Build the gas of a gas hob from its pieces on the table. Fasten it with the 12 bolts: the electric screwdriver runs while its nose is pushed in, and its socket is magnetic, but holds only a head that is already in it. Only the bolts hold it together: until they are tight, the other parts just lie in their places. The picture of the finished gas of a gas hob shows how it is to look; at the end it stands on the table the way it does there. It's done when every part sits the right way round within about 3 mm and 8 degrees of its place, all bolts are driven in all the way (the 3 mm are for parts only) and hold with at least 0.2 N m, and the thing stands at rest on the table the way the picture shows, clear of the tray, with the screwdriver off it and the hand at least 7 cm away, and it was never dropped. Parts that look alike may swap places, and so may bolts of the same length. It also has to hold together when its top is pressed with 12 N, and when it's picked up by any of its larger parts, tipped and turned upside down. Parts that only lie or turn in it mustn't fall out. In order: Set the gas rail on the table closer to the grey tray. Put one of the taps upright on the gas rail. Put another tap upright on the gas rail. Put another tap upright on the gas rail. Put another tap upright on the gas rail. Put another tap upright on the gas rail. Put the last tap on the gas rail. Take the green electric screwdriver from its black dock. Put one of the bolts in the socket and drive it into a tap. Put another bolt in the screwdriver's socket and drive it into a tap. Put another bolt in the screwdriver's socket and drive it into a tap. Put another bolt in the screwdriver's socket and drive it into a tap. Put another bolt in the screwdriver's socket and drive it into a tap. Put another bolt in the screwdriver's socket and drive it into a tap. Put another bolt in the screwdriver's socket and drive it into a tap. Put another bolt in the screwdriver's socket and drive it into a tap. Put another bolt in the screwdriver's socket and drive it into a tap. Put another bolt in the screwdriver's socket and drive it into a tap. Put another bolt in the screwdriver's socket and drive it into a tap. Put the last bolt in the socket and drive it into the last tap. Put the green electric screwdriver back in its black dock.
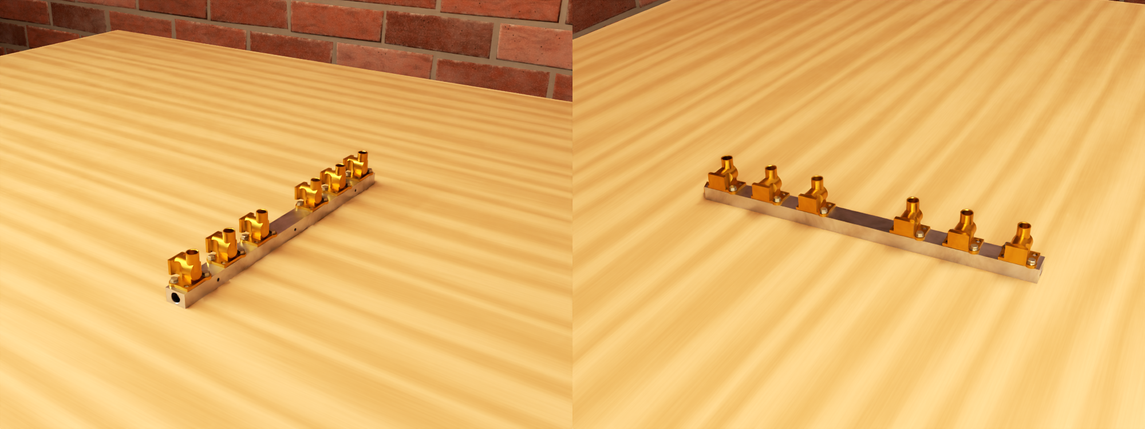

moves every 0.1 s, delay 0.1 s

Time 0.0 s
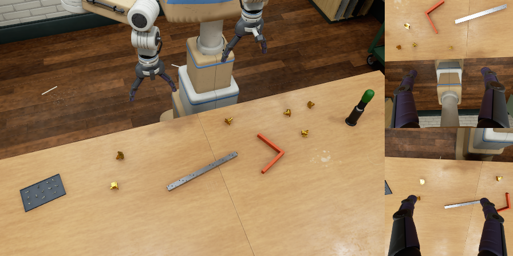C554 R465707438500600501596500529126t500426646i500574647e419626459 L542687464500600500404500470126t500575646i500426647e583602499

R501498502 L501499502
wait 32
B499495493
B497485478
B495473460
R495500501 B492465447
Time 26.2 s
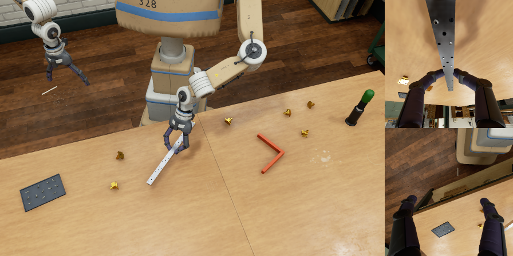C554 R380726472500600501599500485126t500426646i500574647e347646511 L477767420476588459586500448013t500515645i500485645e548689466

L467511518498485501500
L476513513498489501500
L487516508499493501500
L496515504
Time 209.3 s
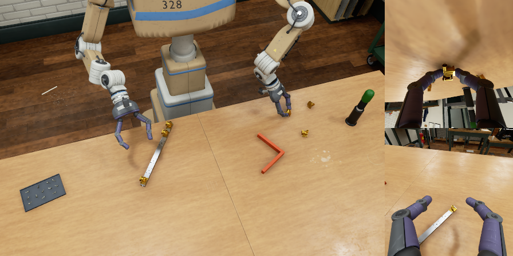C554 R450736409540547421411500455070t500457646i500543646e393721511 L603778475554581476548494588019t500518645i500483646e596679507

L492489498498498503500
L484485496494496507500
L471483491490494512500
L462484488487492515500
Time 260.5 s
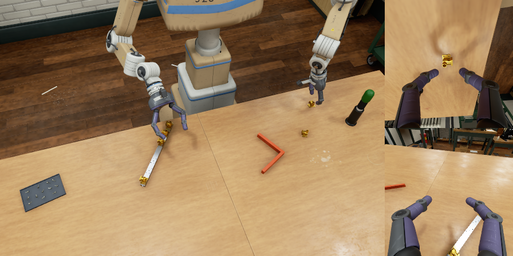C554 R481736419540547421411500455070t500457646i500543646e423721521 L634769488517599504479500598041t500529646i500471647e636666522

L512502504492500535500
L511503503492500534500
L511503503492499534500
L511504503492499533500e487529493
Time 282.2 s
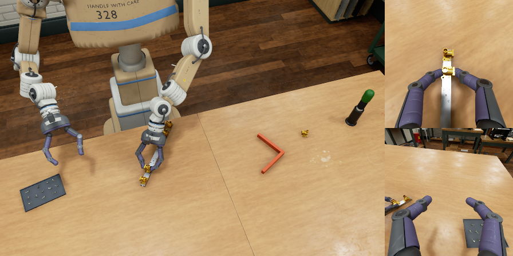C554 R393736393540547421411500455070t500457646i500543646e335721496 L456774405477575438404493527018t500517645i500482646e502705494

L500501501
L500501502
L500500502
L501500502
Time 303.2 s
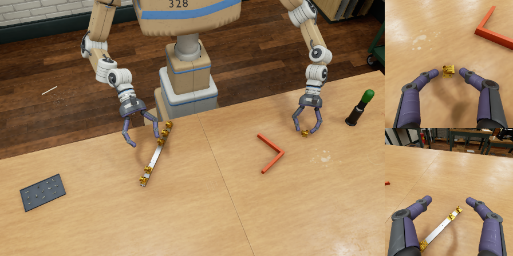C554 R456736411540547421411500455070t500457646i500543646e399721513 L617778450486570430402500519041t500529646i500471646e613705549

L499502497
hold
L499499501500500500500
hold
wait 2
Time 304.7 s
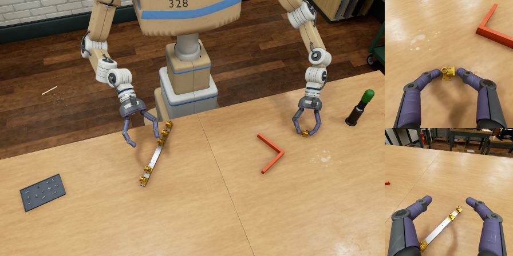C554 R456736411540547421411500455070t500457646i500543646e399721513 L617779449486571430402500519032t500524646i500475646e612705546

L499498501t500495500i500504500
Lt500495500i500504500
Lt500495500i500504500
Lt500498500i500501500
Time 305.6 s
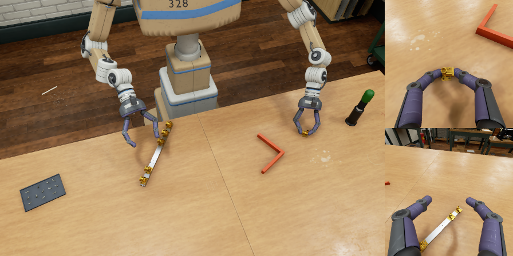C554 R456736411540547421411500455070t500457646i500543646e399721513 L617779449486571430402500519019t500516646i500480646e612705546

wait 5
L499497501
L499494501
L495491500
L488488499500501500500e504497503
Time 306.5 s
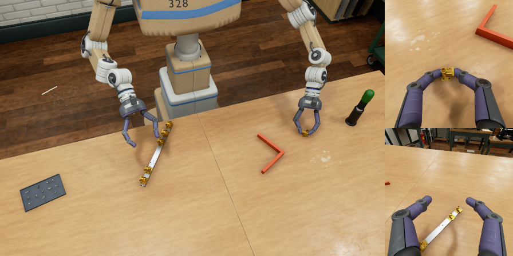C554 R456736411540547421411500455070t500457646i500543646e399721513 L617778449486571430402500519019t500516646i500480646e612705547

L477487498
L464487495500502500500
L454489494
L451490493500502500500
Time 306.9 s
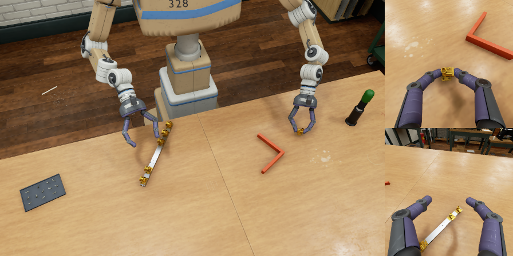C554 R456736411540547421411500455070t500457646i500543646e398721513 L608774448485571431402500520019t500516646i500480646e613706549

L449491493500503501500
L448490493499503501500
L449491494499503500500e485508491
L449492494
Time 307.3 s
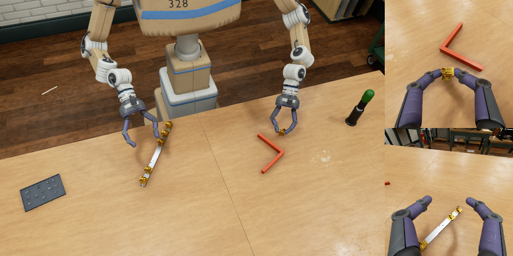C554 R456736411540547421411500455070t500457646i500543646e398721513 L587771445483570431403499524019t500516646i500480646e607710548

L448492493500502500500
L447493493500503500500
L449493493e479508484
L448494493500502500500
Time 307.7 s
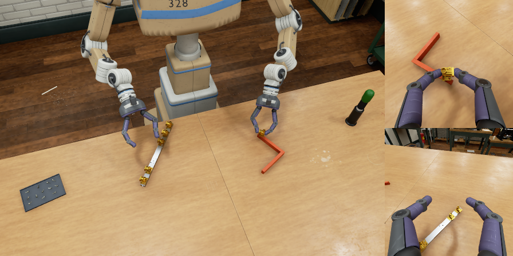C554 R456736411540547421411500455070t500457646i500543646e399721513 L566768442481570432404499527019t500516646i500480646e599714543

L451494494500502500500
L452494494500503500500
L460494496
L470495497
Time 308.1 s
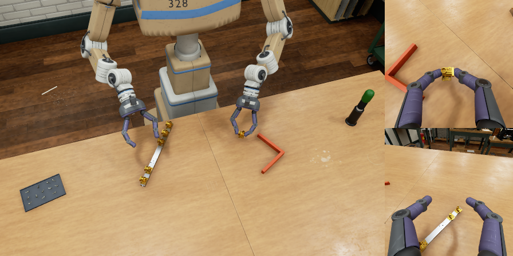C554 R456736411540547421411500455070t500457646i500543646e399721513 L545766439479571433405500530019t500516646i500480646e589717537

L482496499499501500500
L492497500
hold
hold
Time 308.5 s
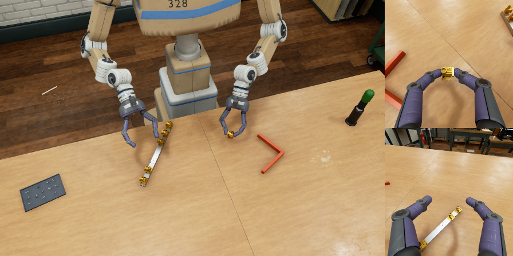C554 R456736411540547421411500455070t500457646i500543646e399721513 L536765438478570433405500531019t500516646i500480646e584718535

L501499501
hold
B500497500
B500489500
B500477500
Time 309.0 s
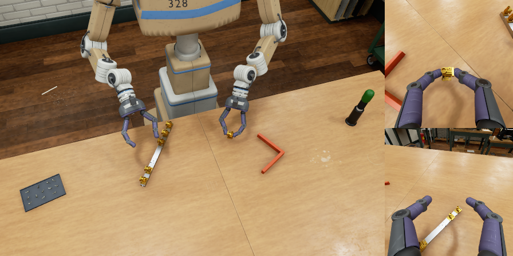C554 R456736411540547421411500455070t500457646i500543646e398721513 L536765438477570432405500531019t500516646i500480646e584718534

B500466500
B500455501
B500447501
B500440500
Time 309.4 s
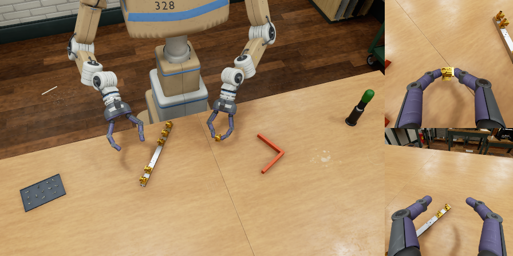C554 R441736406540547421411500455070t500457646i500543646e386721509 L521765433478570432405500531019t500516646i500480646e571718531

B501434500
B501431500
B500432500
B500431501
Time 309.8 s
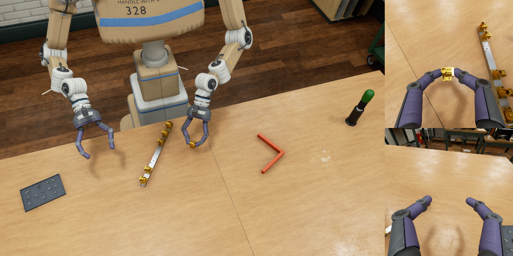C554 R415736398540547421411500455070t500457646i500543646e361721502 L495765426478570432405500531019t500516646i500480646e547718523

B500436501
B500442500
Lt500490496 B500450500
B500460500
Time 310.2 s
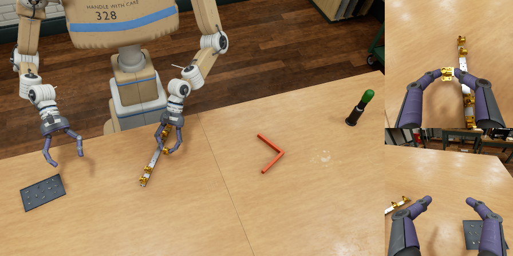C554 R391736391540547421411500455070t500457646i500543646e336721494 L471765418478570432405500531019t500516646i500480646e521718516

B500471500
B500482500
hold
hold
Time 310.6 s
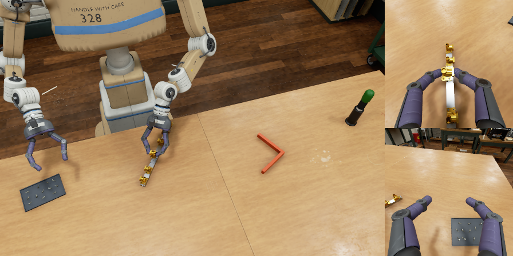C554 R381736388540547421411500455070t500457646i500543646e324721490 L461765415478570432405500531019t500516646i500480646e509718513

hold
hold
hold
hold
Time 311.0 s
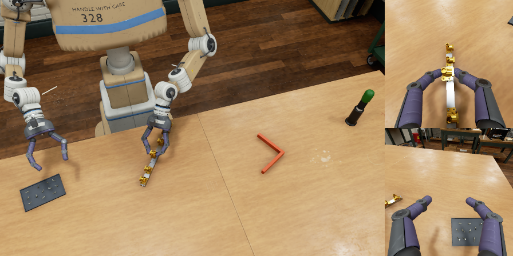C554 R381736388540547421411500455070t500457646i500543646e323721490 L461765416478570432405500531019t500516646i500480646e509718512

hold
hold
hold
hold
hold
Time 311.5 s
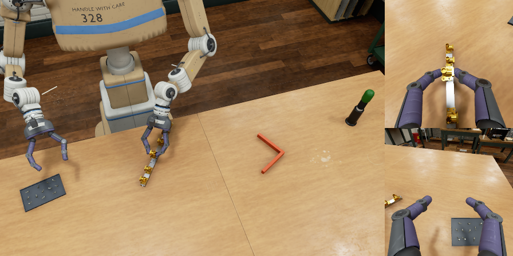C554 R381736388540547421411500455070t500457646i500543646e323721490 L461765416478570432405500531019t500516646i500480646e509718512

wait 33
Li500517493
hold
L499499501
L498500501i500517494
L498504501
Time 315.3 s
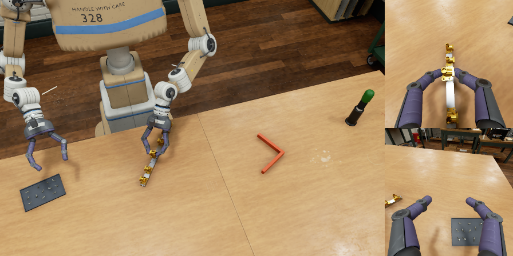C554 R381736388540547421411500455070t500457646i500543646e323721490 L461765416478570432405500531019t500516646i500481646e508718512

L498508501499500500500
L499512501
L499513502
L500511502
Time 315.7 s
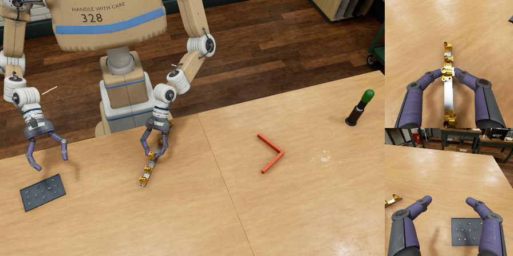C554 R381736388540547421411500455070t500457646i500543646e323721490 L460769415478570432405500531019t500516646i500481646e507718513

L500506502
hold
hold
L501499501
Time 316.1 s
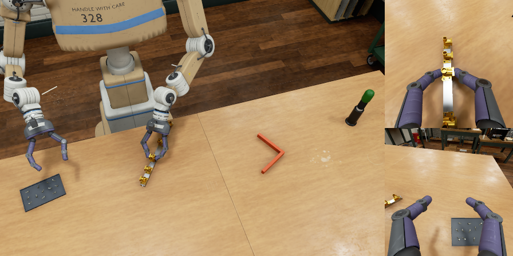C554 R381736388540547421411500455070t500457646i500543646e323721490 L460772416478570432405500531019t500516646i500481646e506719513

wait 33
L500501501500500501500
L500503501500501501500
L500504501500501501500
L500504501
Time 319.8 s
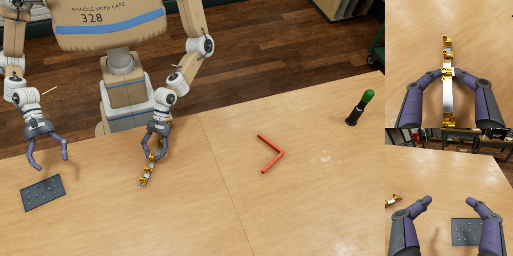C554 R381736388540547421411500455070t500457646i500543646e323721490 L460773416477570432405499532019t500516646i500481646e506719513

L500504501
L500503501
hold
L501501501
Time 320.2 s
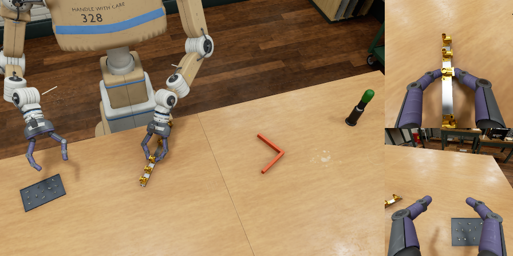C554 R381736388540547421411500455070t500457646i500543646e323721490 L460775415476570432405499532019t500516646i500481646e505719513

hold
hold
Li500514495
hold
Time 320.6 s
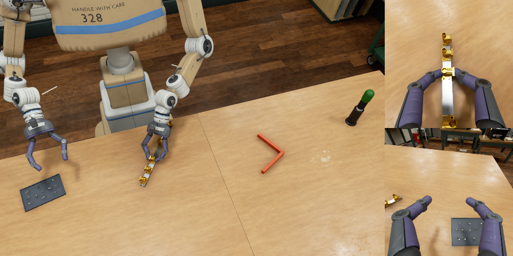C554 R381736388540547421411500455070t500457646i500543646e323721490 L460776415476570432405499532015t500515646i500483645e505719513

hold
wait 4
L500500501
hold
hold
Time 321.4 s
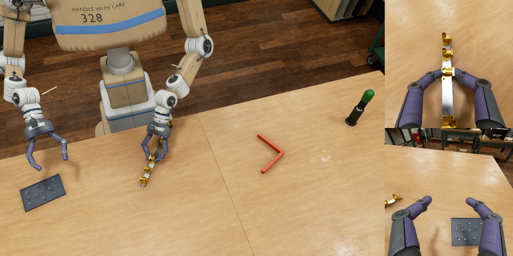C554 R381736388540547421411500455070t500457646i500543646e323721490 L460776415476570432405499532015t500515645i500483645e505719513

hold
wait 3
Le486508508
hold
hold
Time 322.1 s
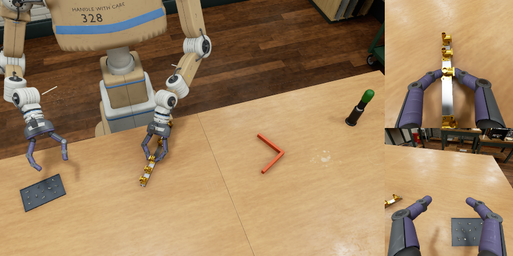C554 R381736388540547421411500455070t500457646i500543646e323721490 L459776415476570432405499532015t500515645i500483645e503720514

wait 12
Lt500495499i500507498
Lt500499500i500501500
Lt500502500i500498500
Lt500504500i500496500
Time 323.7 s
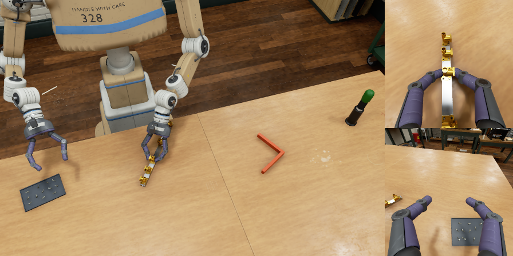C554 R381736388540547421411500455070t500457646i500543646e323721490 L460776415476570432405499532016t500516646i500483646e502721515

Lt500509500i500493500
L500498501t500509500i500492500
Lt500506500i500495501
Li500498501
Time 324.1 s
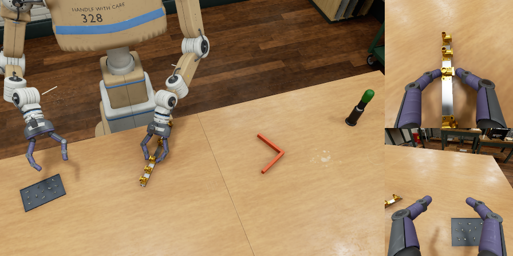C554 R381736388540547421411500455070t500457646i500543646e323721490 L460776415476570432405499532030t500524646i500477646e502721515

L501498501
L501497501
L500494501
L500492502
L501486502t500512500i500488500
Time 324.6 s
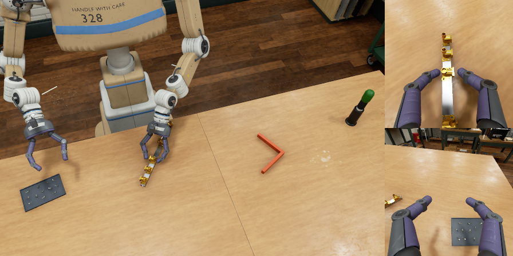C554 R381736388540547421411500455070t500457646i500543646e323721490 L460775415476570432405499532034t500526646i500475647e502721515

L501478503t500513500i500487500
L502474505
L502475506
L502481505
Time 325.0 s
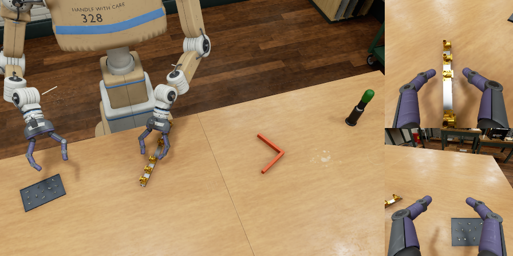C554 R381736388540547421411500455070t500457646i500543646e323721490 L460768416476570432405499532057t500537646i500464647e504721516

hold
hold
L501499501
hold
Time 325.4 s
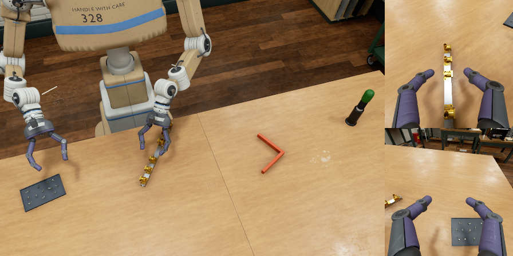C554 R381736388540547421411500455070t500457646i500543646e323721490 L460764417476570432405499532060t500538646i500462647e504721517

hold
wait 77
B500504500
B500512500
B500521500
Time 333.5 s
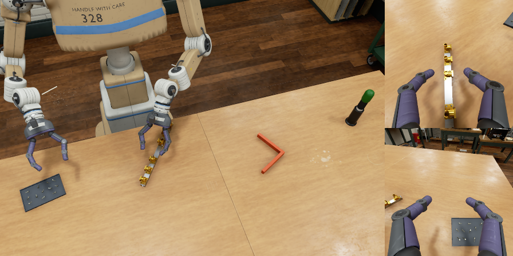C554 R381736388540547421411500455070t500457646i500543646e324721490 L461764418477570432405499532060t500538646i500462647e505721517

B500528500
B500536500
B500544500
B500550500
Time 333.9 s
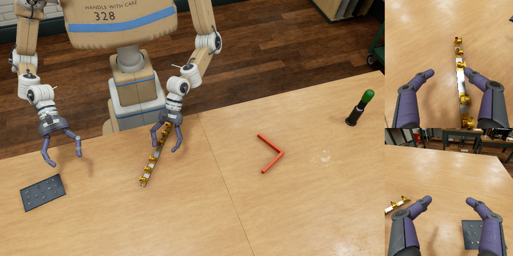C554 R394736392540547421411500455070t500457646i500543646e334721494 L474764421476570432405499532060t500538646i500462647e516721521

B500557499
B500562499
B500567500
B500571500
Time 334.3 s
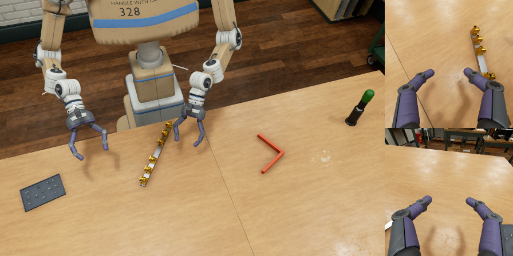C554 R417736399540547421411500455070t500457646i500543646e356721500 L496764428476570432405499532060t500538646i500462647e537721527

B500573500
B500575500
B500576500
B500576500
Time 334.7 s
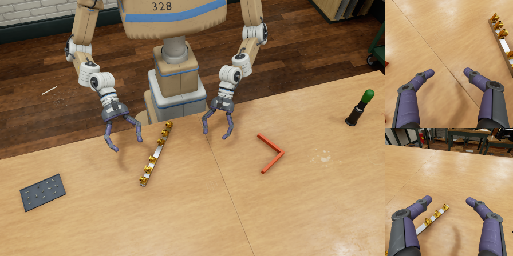C554 R445736408540547421411500455070t500457646i500543646e384721508 L525764437476570432405499532060t500538646i500462647e565721535

B500574500
B500572500
B500569500
B500565499
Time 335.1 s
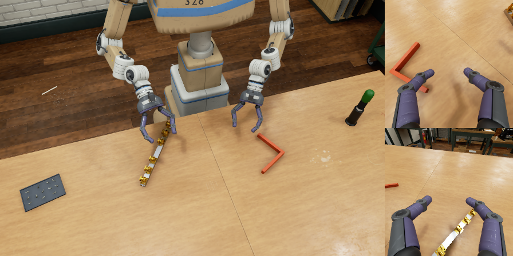C554 R475736416540547421411500455070t500457646i500543646e413721517 L554764445476570432405499532060t500538646i500462647e595721544

B500560499
B500554500
B500549500
B500541500
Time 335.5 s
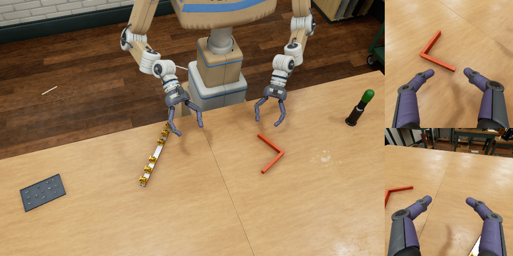C554 R498736423540547421411500455070t500457646i500543646e437721524 L577764452476569432405499532060t500538646i500462647e619721551

B500534500
B500525500
B500517500
B500509500
